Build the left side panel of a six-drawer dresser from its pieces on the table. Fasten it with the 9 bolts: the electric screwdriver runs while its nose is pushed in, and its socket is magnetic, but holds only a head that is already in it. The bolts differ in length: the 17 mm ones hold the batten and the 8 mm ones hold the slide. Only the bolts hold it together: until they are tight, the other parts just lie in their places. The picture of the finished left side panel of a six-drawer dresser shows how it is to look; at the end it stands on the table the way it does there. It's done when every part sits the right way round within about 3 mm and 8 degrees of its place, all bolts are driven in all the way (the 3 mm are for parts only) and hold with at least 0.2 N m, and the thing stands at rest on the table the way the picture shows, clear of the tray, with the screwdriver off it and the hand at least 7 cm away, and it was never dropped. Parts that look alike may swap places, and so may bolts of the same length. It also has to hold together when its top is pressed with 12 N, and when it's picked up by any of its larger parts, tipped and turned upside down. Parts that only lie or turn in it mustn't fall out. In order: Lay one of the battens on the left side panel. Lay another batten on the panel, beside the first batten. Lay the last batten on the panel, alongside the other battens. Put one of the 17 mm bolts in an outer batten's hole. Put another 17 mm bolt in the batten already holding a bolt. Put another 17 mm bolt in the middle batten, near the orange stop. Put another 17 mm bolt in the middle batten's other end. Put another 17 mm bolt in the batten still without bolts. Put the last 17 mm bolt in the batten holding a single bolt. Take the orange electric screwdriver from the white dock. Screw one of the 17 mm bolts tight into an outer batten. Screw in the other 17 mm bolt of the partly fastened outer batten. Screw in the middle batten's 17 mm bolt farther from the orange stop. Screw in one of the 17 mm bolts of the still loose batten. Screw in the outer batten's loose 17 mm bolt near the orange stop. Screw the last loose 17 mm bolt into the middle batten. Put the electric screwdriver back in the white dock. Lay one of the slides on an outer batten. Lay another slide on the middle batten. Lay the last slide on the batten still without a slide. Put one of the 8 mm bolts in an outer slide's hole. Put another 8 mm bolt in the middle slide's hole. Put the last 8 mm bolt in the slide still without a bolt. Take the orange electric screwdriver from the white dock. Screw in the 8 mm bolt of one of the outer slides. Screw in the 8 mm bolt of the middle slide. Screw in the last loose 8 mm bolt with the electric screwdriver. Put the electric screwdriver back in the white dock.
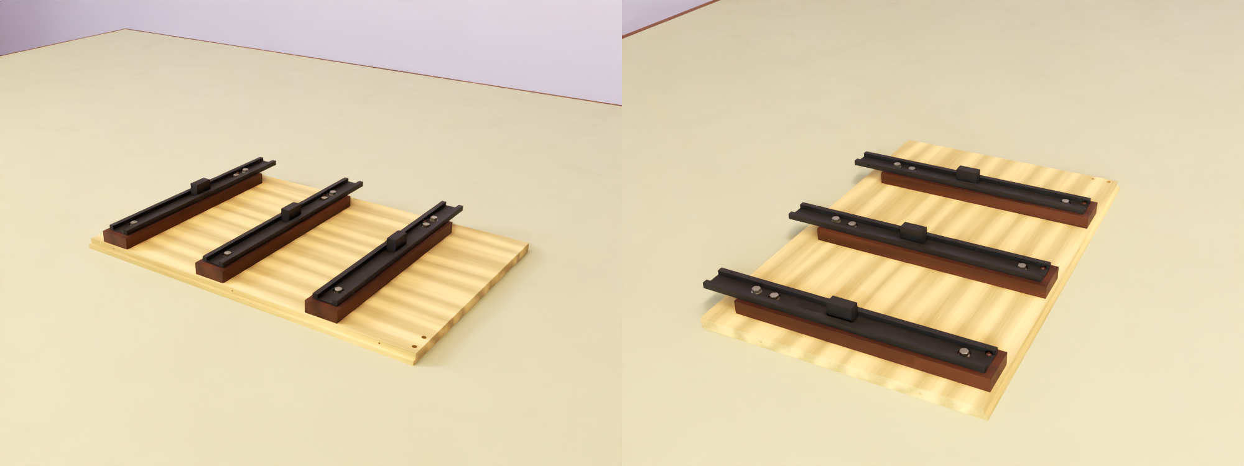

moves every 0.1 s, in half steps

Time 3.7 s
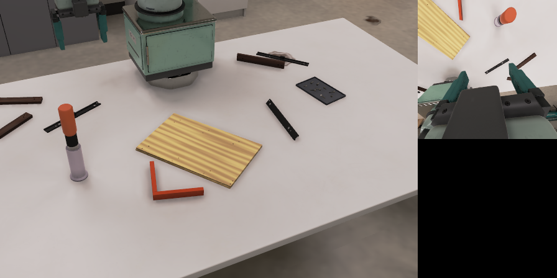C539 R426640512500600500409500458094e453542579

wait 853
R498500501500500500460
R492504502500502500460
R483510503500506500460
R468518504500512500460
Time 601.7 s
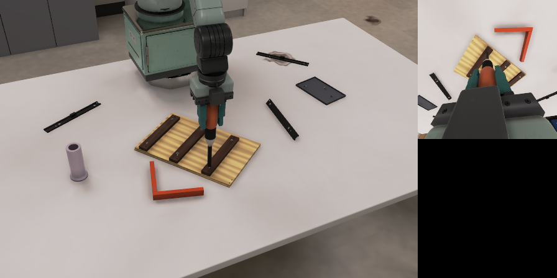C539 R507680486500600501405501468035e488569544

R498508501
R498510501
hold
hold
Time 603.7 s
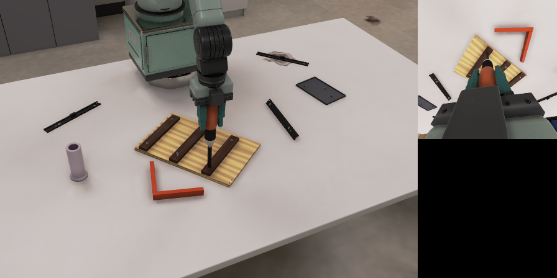C539 R507681486501600501405501468035e488569544

hold
hold
hold
hold
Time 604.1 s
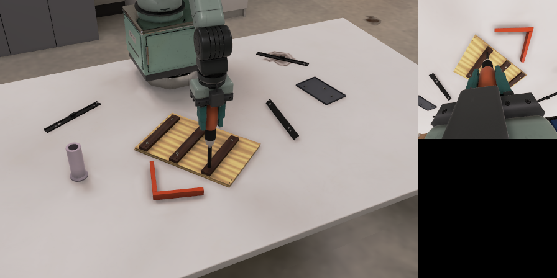C539 R507681485500600501405501468035e488569544

hold
R498510501
hold
hold
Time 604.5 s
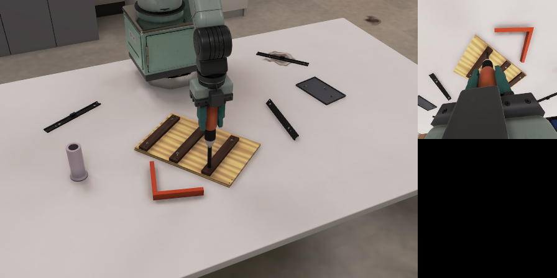C539 R507682485501600501405501468035e488569544

hold
hold
R501510502
hold
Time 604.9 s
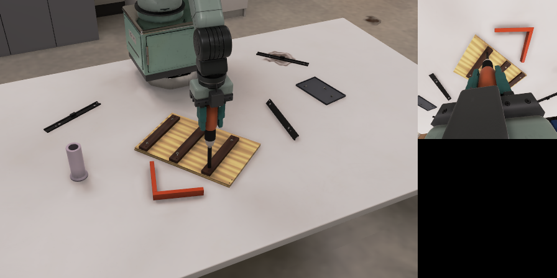C539 R507682485501600501405501468035e488570544

hold
hold
hold
R498510501
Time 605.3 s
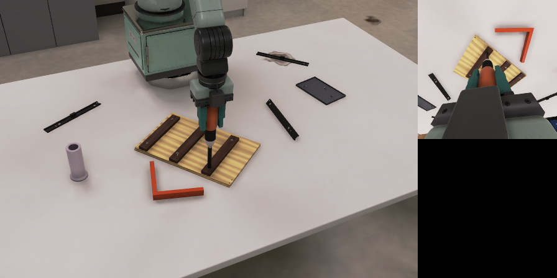C539 R507682486500600501406501467035e488570544

hold
hold
hold
hold
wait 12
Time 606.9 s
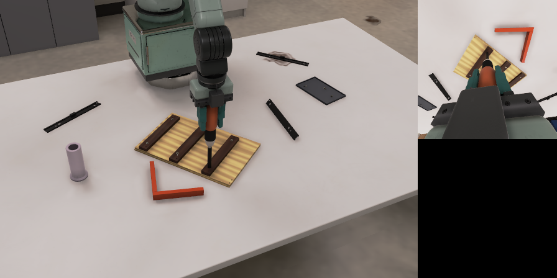C539 R507682485501600501405501468035e488570544

R500506500
R500502500
R496500505495502496500
R487500510492502490500
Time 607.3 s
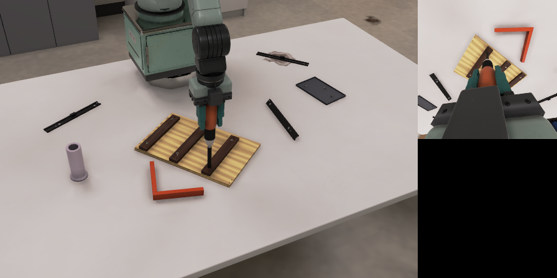C539 R506681486503600499405502468035e487569544

R479500512490502483500
R472504516488500479500
R471506518487500477500
R471506518488500479500
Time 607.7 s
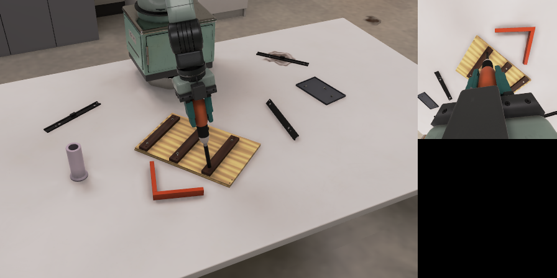C539 R500682489519598490406515468035e474563546

R473510517488500479500
R472512516489500481500
R474510515493500483500
R477506513492500486500
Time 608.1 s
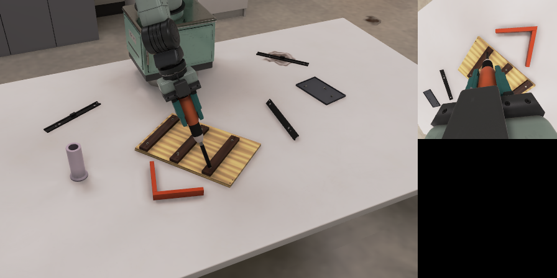C539 R495683492534592482410527466035e455563546

R484500509
R490492503500498500500
R497488499
hold
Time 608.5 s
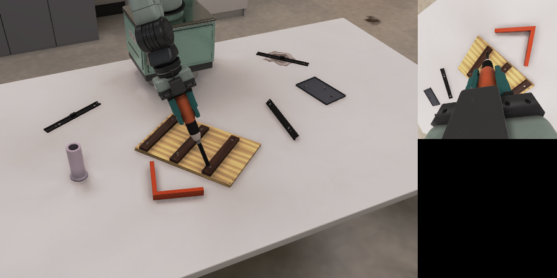C539 R493682493535592481410527465035e450563548

R500494500
hold
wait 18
R498496501
R498492501501502502500
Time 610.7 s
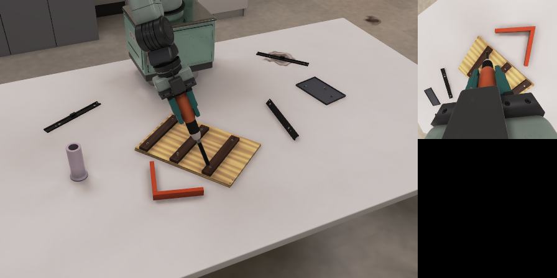C539 R493682493535592481410527465035e450563548

R495484503504502507500
R490476503507500512500
R486472503510500517500
R485472506513502523500
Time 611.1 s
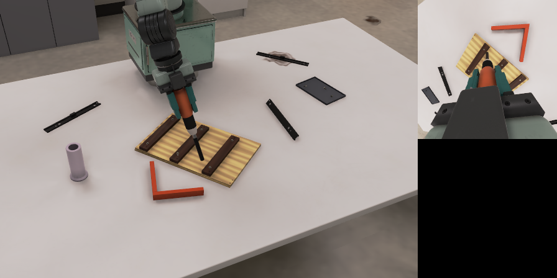C539 R491678494528595486408522467035e458558551

R483474507515502526500
R481478506516500528500
R481486506515498526500
R484496504512498521500
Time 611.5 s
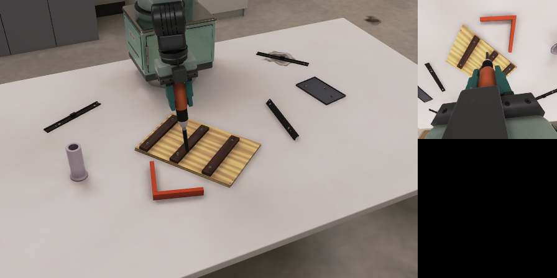C539 R487673495509600496405507468035e471556553

R489504504509500516500
R495508503506500510500
R498508501
R498506501
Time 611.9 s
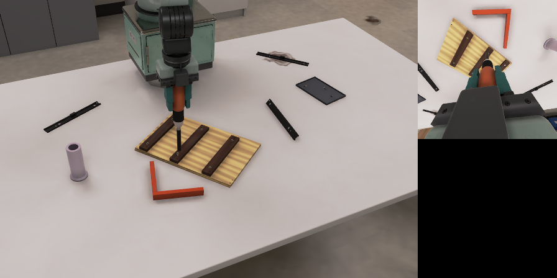C539 R486675496500600501405501468035e475558552

R498504501
hold
hold
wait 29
R501500502
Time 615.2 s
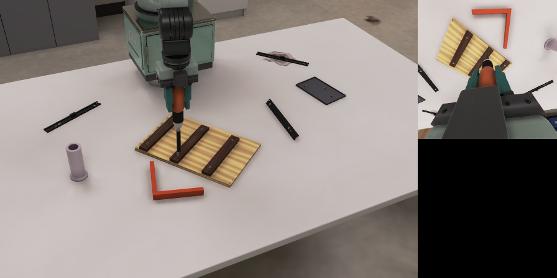C539 R485676496500600501405501468035e475558551

R499502503
R496504505
R494506506
R494506506
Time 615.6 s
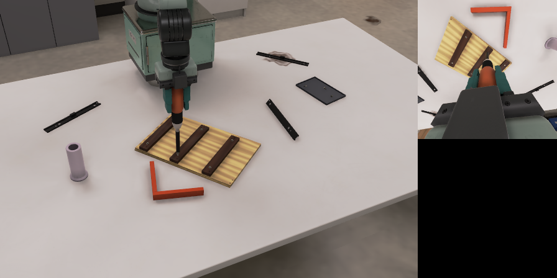C539 R485677497500600501405501468035e474558551

R496506505
R497504504
R499504503
R501504502
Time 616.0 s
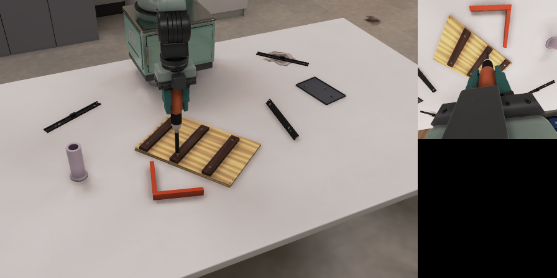C539 R484678498500600501405501468035e474559551

hold
R502502499
hold
R500502500
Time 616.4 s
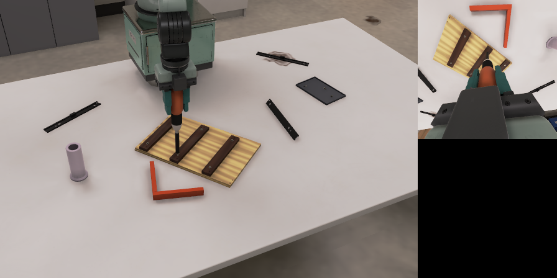C539 R484679498500600501405501468035e475559551

hold
hold
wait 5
R500506500
hold
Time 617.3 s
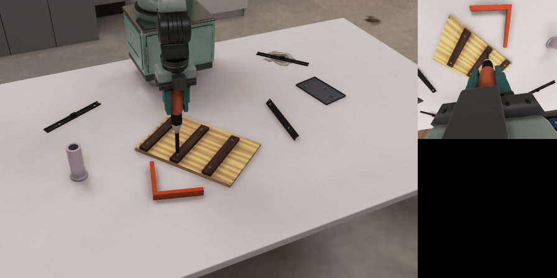C539 R484679498500600501405501468035e474559551

R500506500
R500506500
R500508500
hold
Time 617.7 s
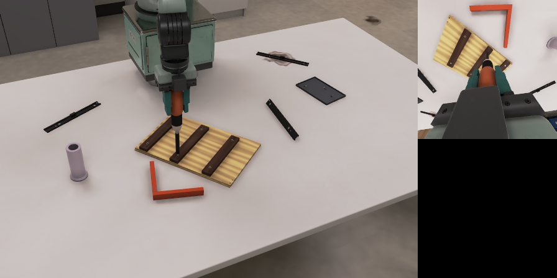C539 R484679497501600501405501468035e474559550

R501508502
hold
R500508500
hold
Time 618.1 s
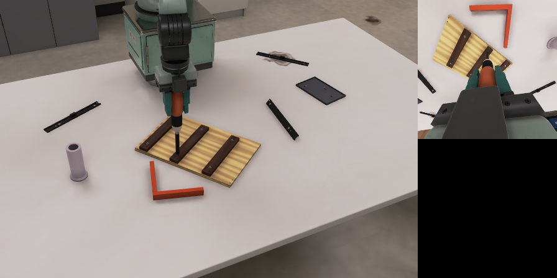C539 R484680498500600501405501468035e475560550

R500508500
hold
hold
R500508500
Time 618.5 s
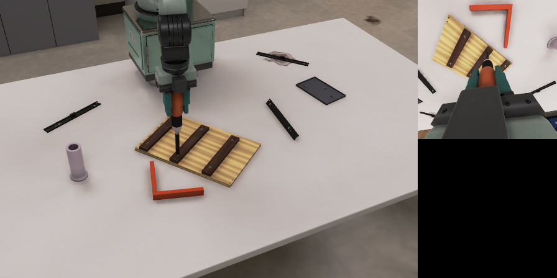C539 R485680497500600501405501468035e475560550

hold
R501508502
hold
R500508500
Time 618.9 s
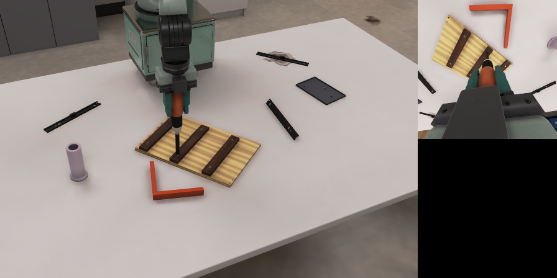C539 R485680498500600501405500468035e475560550

R500508500500500500500
hold
R498508501
R498508501
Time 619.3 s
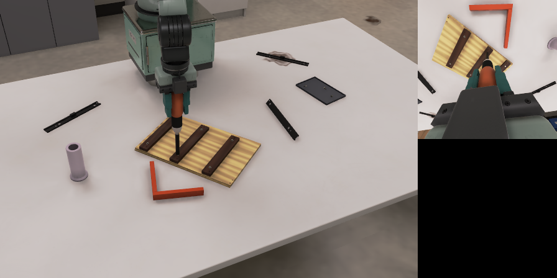C539 R484681497500600501405501468035e475560549

hold
R501510502
hold
hold
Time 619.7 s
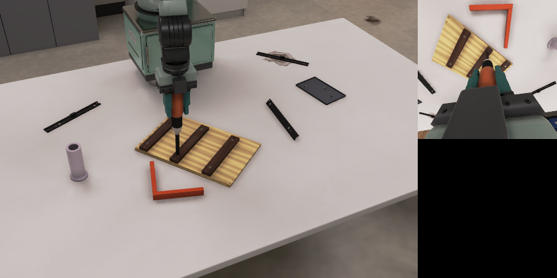C539 R485681498500600501405500468035e475560549

hold
hold
hold
hold
